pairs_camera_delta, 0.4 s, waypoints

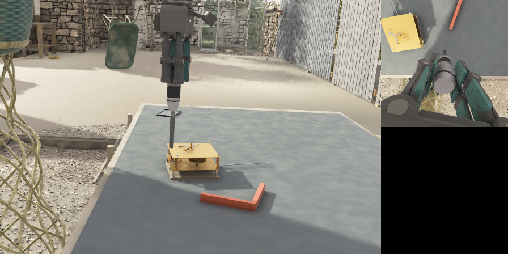R -34 -120 951, -5 97 25, -27 23 -93, 30. Camera 428, 5 -96 -26

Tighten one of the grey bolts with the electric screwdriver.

position x=-5 y=-17 z=+63 rotation rx=+1.7 ry=-26.2 rz=-6.7 grip=-20
